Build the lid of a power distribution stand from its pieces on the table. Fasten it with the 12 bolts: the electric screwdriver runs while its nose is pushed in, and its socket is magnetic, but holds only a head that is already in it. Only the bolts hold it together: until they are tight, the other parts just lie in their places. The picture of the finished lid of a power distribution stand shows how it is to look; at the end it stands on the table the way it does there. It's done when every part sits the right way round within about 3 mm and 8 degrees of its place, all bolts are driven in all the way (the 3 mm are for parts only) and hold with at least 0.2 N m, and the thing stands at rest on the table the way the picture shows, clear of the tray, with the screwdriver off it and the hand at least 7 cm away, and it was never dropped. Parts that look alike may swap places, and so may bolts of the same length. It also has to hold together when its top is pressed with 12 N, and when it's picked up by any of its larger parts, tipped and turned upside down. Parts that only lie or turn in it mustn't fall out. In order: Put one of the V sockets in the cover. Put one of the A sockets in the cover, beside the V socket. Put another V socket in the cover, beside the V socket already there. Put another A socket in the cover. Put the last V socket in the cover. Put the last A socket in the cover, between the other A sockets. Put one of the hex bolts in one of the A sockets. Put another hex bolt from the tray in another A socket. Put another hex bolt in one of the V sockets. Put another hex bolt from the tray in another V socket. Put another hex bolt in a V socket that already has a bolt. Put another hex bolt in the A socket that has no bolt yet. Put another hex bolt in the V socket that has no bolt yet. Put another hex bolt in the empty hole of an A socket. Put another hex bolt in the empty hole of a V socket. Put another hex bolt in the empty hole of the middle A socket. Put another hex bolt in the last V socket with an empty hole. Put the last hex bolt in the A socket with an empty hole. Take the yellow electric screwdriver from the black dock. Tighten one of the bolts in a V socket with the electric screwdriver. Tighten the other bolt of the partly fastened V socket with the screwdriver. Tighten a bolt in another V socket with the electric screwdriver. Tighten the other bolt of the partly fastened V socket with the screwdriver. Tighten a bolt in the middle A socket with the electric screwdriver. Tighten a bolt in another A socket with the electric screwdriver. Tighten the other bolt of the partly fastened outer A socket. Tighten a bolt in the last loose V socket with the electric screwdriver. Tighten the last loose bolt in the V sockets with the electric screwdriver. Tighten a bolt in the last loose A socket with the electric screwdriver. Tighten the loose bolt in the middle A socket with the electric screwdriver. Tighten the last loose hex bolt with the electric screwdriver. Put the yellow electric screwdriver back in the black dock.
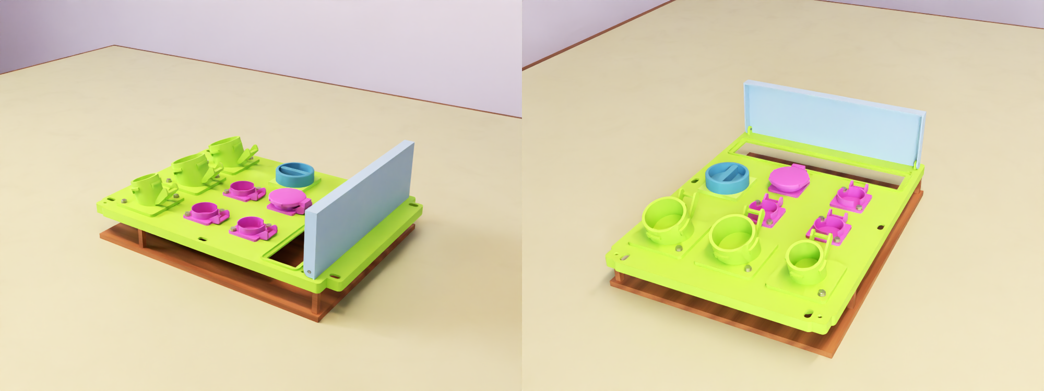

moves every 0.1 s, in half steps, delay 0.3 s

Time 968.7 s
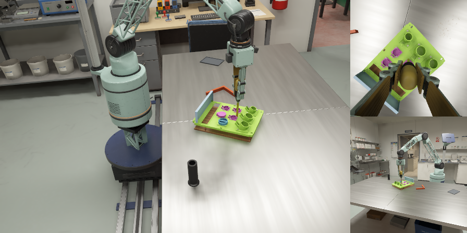C535 R561693564497600499516500401034e483546627

hold
hold
hold
hold
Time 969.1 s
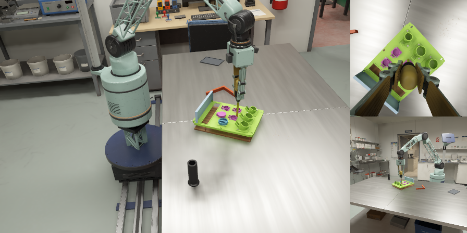C535 R561693564497600499516500401034e483546627

hold
hold
hold
hold
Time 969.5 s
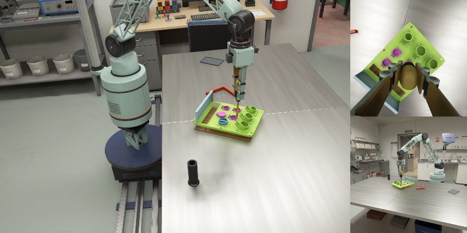C535 R561693564497600499516500401034e483546627

hold
hold
hold
hold
